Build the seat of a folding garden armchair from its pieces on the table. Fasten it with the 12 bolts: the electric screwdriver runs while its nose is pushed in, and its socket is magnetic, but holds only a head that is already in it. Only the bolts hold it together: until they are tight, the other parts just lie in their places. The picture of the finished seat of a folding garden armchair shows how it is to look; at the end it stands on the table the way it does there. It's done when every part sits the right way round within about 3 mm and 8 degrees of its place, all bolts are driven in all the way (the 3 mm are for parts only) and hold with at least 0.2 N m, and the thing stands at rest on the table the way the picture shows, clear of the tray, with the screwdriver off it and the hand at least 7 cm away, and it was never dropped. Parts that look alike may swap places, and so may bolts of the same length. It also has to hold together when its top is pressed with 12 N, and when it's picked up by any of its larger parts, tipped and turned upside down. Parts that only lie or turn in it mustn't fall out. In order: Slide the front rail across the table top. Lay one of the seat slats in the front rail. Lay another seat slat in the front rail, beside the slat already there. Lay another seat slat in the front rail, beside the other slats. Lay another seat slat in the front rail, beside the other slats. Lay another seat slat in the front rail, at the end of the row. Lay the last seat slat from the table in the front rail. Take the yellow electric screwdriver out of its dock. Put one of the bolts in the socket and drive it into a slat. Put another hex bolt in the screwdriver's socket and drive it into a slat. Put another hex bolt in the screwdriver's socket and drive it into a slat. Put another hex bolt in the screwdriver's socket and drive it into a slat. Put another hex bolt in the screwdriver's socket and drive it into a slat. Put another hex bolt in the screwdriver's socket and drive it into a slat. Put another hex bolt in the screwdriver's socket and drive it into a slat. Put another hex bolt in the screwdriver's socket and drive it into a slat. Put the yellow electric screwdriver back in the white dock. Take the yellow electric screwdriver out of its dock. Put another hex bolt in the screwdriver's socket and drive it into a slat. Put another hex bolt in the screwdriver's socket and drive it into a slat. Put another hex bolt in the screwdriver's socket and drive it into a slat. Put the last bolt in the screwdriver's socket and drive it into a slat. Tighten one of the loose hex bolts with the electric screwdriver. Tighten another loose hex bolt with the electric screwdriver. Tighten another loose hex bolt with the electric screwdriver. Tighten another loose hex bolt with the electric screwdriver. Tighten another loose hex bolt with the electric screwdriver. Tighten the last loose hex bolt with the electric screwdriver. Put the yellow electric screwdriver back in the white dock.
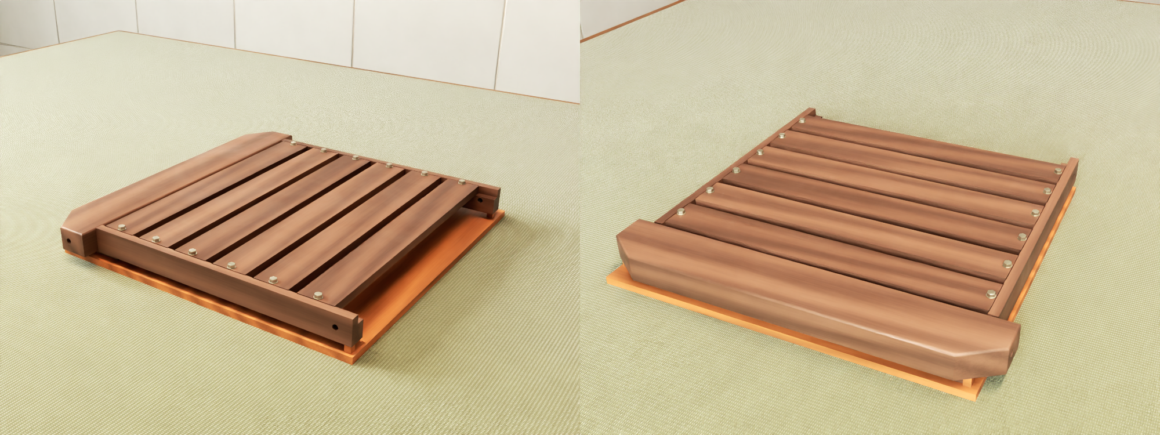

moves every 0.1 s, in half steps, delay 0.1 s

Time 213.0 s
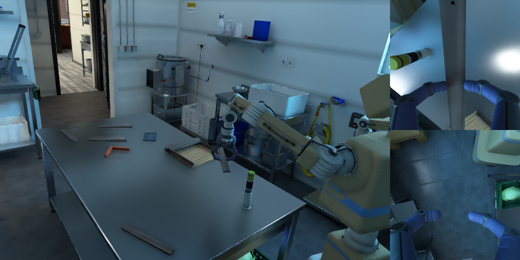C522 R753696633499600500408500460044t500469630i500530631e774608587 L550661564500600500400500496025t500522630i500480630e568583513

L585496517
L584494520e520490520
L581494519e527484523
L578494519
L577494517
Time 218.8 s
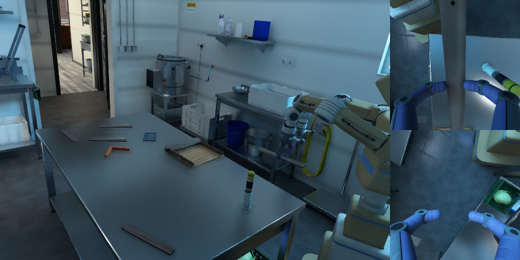C522 R689696706499600500461500408044t500469630i500530631e739608683 L625658574500600500430500429025t500522630i500480630e642576524

B519435582
B518438579
B517442574
B515446569
B514450563
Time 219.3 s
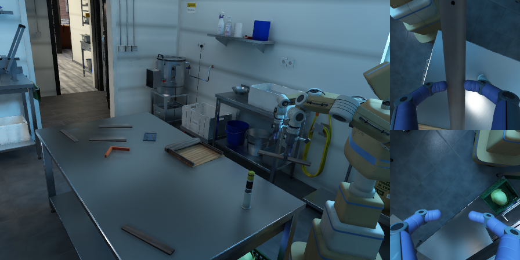C522 R653697718499600500488500401044t500469630i500530631e706608711 L629658574500600500453500412025t500522630i500480630e660576531

B512454557
B511458552
B509465545
B508470538
B506477529
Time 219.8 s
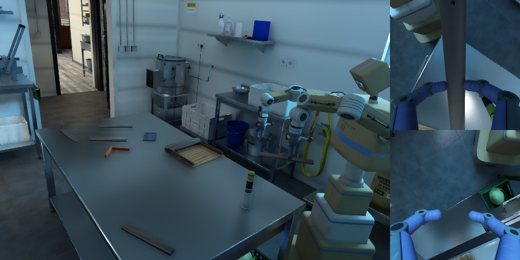C522 R627697721499600499508499400044t500469630i500530631e680608725 L631658574500600500471500404025t500522630i500480630e672576538

B504483521
B502489513
hold
hold
hold
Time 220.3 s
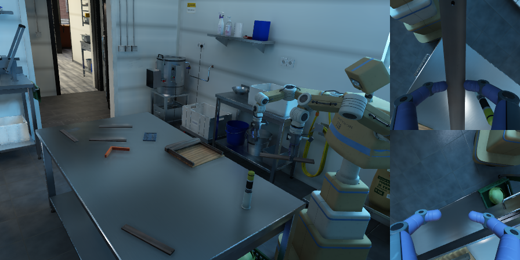C522 R620697720499600499513500401044t500469630i500530631e670608728 L632658575500600500476500403025t500522630i500480630e675576541

hold
hold
hold
hold
hold
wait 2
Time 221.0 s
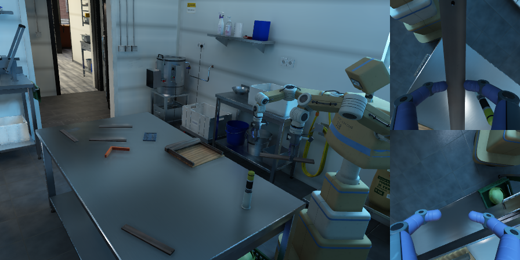C522 R620697720499600500513500401044t500469630i500530631e671608728 L632658574500600500476500403025t500522630i500480630e675576542

hold
B501499501
B503494505
B506486511
B511477517
B515470523
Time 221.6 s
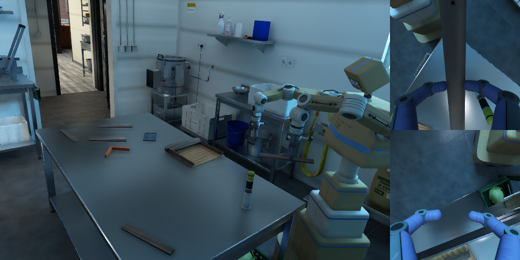C522 R616696721499600500515500401044t500469630i500530631e667608730 L632658575500600501478500402025t500522630i500480630e675576543

B518463529
B522456535
B525450539
B528445543
B530441547
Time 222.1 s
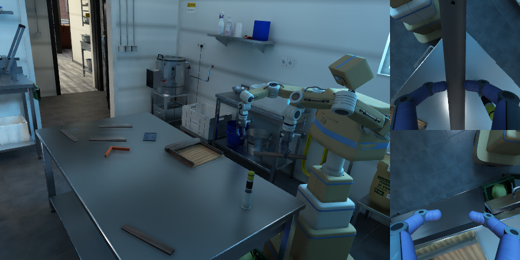C522 R592696726499600500527500404044t500469630i500530631e644608740 L625658584500600500490500401025t500522630i500480630e672576556

B532438549
B533436551
B534435551
B534434551
B533436550
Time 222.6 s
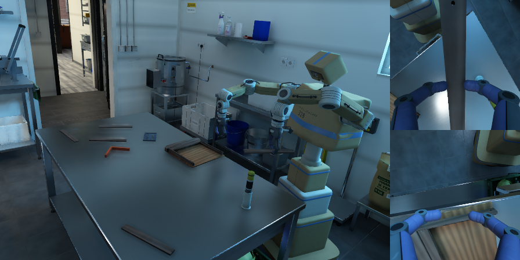C522 R555697729500600499544500410044t500469630i500530631e605608751 L613658594500600500508500400025t500522630i500480630e665576574

B532438549
B530442546
B529444544
B525451539
B522456535
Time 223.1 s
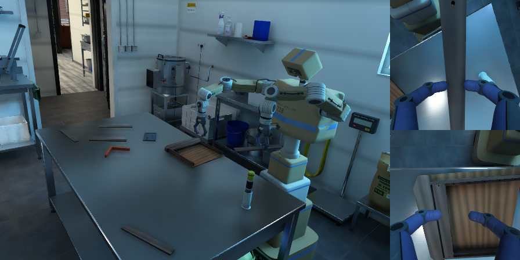C522 R520697724500600499558500419044t500469630i500530631e565608755 L600658602500600500525500403025t500522630i500480630e654576591

B519462529
B515469524
B512476519
B507484512
B503493505
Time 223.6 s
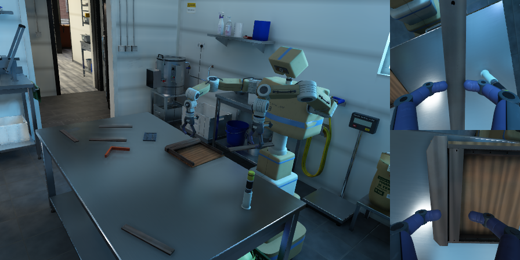C522 R502697720500600499566499425044t500469630i500530631e541608754 L593658605500600500534500406025t500522630i500480630e647576600

hold
hold
hold
hold
hold
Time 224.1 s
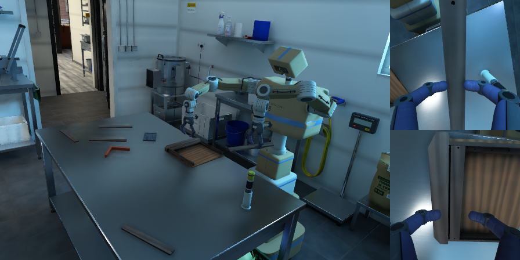C522 R501696719500600499566500425044t500469630i500530631e539608754 L593658605500600500534500406025t500522630i500480630e646576601

hold
hold
hold
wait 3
Lt500491495
hold
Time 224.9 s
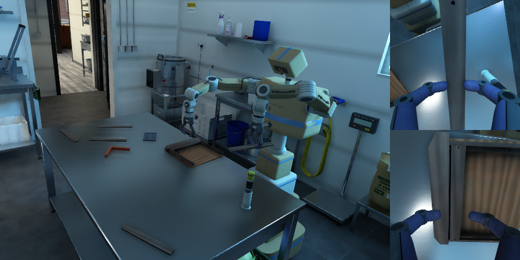C522 R501697720500600499566500425044t500469630i500530631e539608754 L592658605500600500534500406025t500522630i500480630e646576601

hold
hold
hold
hold
Li500514492
hold
hold
Li500514493
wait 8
L500500504503508505500
L496504509509518511500
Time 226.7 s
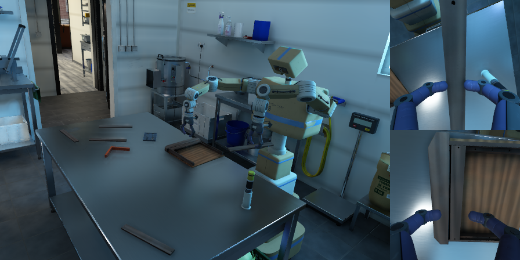C522 R501697720500600499566500425044t500469630i500530631e539608754 L592658605500600500534500406025t500523630i500481630e646576601

L492508514514524515500
L490508518516526518500
L490508518517528523500
L490508518516528525500
L490508518516526525500
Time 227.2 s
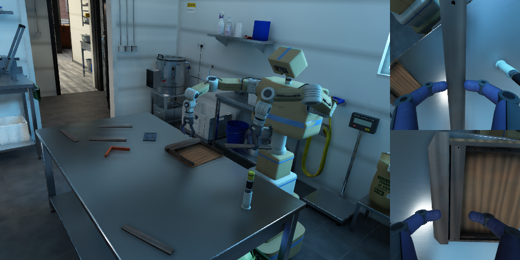C522 R501697720500600499566500425044t500469630i500530631e539608754 L589661609488598513513514402025t500523630i500481630e652579594

L490508521516526525500
L490510521514526526500
R506496498 L491510520513524527500
R515490486492492495500 L490508521514522529500
R527482471485482491500e499488498 L491506520514520529500
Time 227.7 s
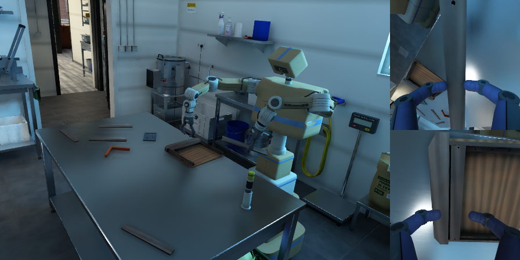C522 R501697719500600499566500425044t500469630i500530631e539608754 L585664615471591530485527405025t500522630i500481630e660586585

R542472454476472485500 L490506518515518531500
R555464441468466483500 L488506519513520532500
R562462434462462481500 L487508520513518532500
R565460430458460482500 L486506523514516534500
R564462429456460483500 L490506521513514535500
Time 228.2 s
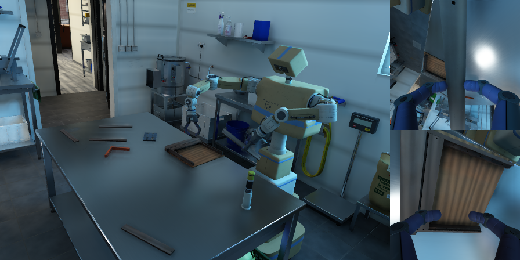C522 R512690706515596478581476447044t500469630i500530631e539606758 L581665620455576547461530413025t500522630i500481630e666596578

R564462426453462485500 L490506521513514535500
R565462428450464489500 L490506521513512535500
R566462429450466492500 L488508519514510536500
R568462428446468494500 L488510522514510536500
R567464427447470496500 L488510522514508536500
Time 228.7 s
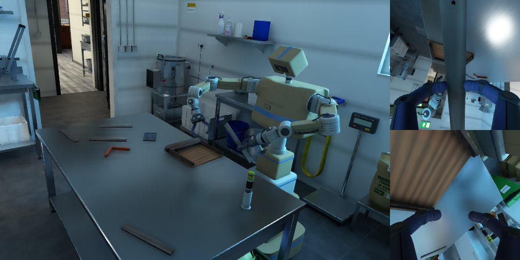C522 R529680686536579451588454491044t500469630i500530631e539609762 L577667626442554561442525423025t500522630i500481630e672610575

R564464426446472497500 L488508522515506535500
R566462425442474499500 L488506522515506535500
R567466427441478500500 L486506523514504536500
R567472427439480501500 L485506524515502538500
R568478424437484502500 L485506524516502537500
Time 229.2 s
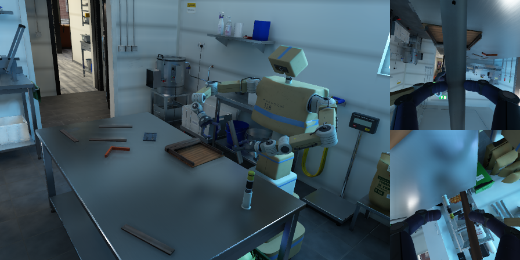C522 R544671668551553432585458531044t500469630i500530631e540619762 L573669632434529570431515429024t500522630i500481630e672625578

R567480422437488505500 L486504523515502535500
R563484424439492505500 L491504520512500530500
R559488429441494504500 L492504514509498525500
R547492444453498504500 L496502509
R535496459466500503500 L500498504503498505500
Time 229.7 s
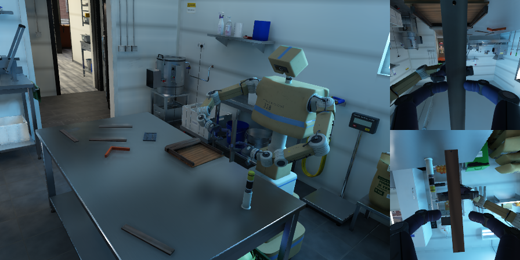C522 R560666648560515421580486558044t500469630i500530631e545636753 L569670637431500573427503431024t500522630i500482629e669641586

R519496478481502500500
R508498495493502500500
R501498502 Lt500490494i500512494
R501498502
hold
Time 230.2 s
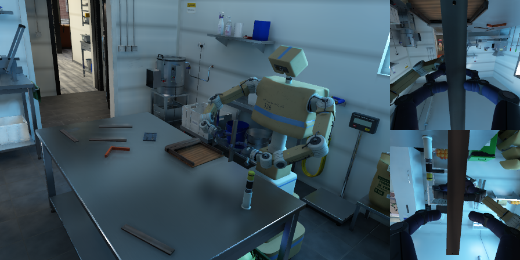C522 R566665641560499420580500560044t500469630i500530631e548641749 L568670638431495572428501431024t500522630i500482629e669642587

hold
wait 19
R508498495500502500500
R517500487
R520500483500502500500
R518498484498502501500 Li500512495
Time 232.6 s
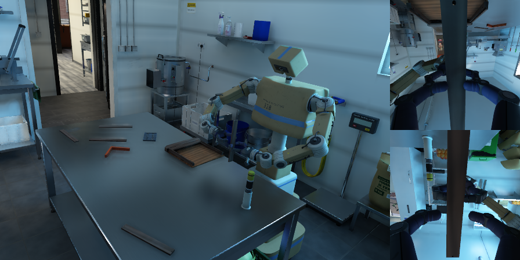C522 R567665639559499420580500559044t500469630i500530631e549642748 L568670638431495572428501431024t500522629i500481629e669642587

R515498486
R513498487
R509496492
R506496498
hold
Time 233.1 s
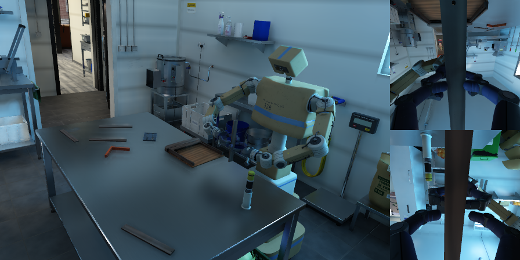C522 R570665635559499419581501559044t500469630i500530631e550643745 L568670638431495572428501431024t500522629i500481630e669642587

hold
Rt500506500i500496500
Rt500507500i500495500
Ri500495500
Rt500503500i500495500
Rt500497500i500495500 Li500513494
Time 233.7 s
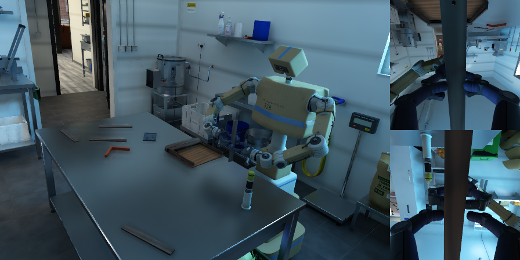C522 R571665635559499419581501559034t500475630i500526631e550643745 L568670638431495572428501431024t500522629i500481630e669642587

Ri500495500
Ri500495500
Ri500495500
Rt500502499i500498499
Rt500505498i500495497
Rt500509497i500490494
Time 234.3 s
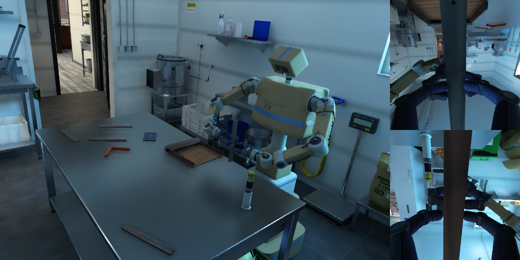C522 R571665635559499419581501559031t500472630i500520631e550643745 L568670638431495572428501431024t500522629i500481630e669642587

Rt500510497i500486493
Rt500508497
Rt500509497i500486493
hold
hold
Ri500486494
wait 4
Lt500495497i500507497
Lt500499500i500501500
Lt500502500i500498500
Lt500504500i500496500
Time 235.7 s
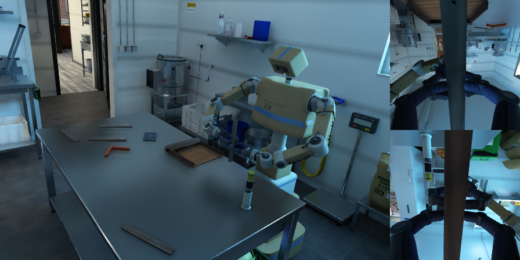C522 R571665635559499419581501559026t500477629i500519630e550643745 L568670638431495572428501431024t500522629i500481630e669642587

Lt500509500i500490500
Lt500508501i500490501
Lt500505501
Lt500501500
Li500499500
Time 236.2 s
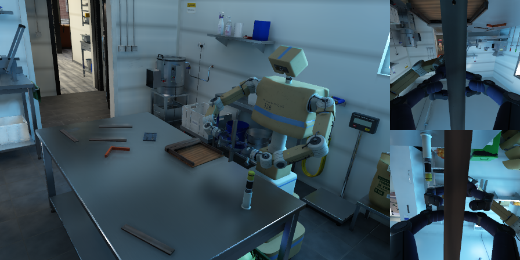C522 R571665635559499419581501559026t500477629i500519630e550643745 L568670638431495572428501431043t500531630i500471631e669642587

hold
L508498495
L525498477
L543500456494500494500
L556502438484502486500
R495498510504500502500 L560502434476502477500
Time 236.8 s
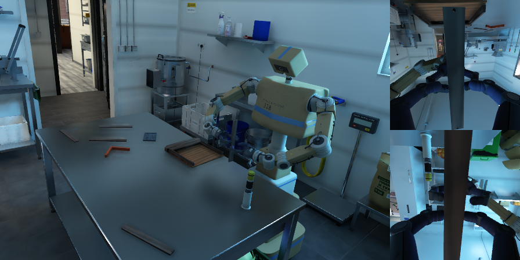C522 R570665635559499419581501559026t500477629i500519630e550643745 L573671633430497572428501430044t500531630i500470631e674641584

R481500529513500509500 L553502442471502469500
R466502548522500517500 L546498449467500467500
R458504560527500521500 L541498453464502466500
R454504565531500523500 L541500453464502466500
R454504565532500525500 L539502454466502465500
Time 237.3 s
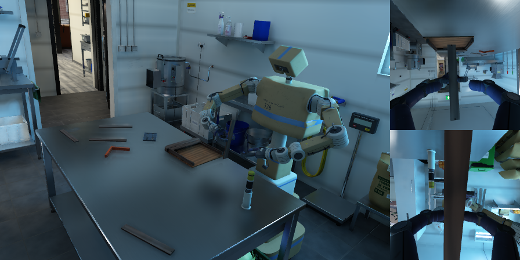C522 R564667643558516420581500558026t500477630i500519630e545636753 L586673618434533568428501430044t500531630i500470631e684621573

R455504564532498525500 L535504459466502465500
R453502563533498522500 L531508463465500463500e475430502
R453500561533498522500t500509496 L527510471463500464500
R450502563532500525500 L523512473463502464500
R453506563532500525500 L519518478466502465500
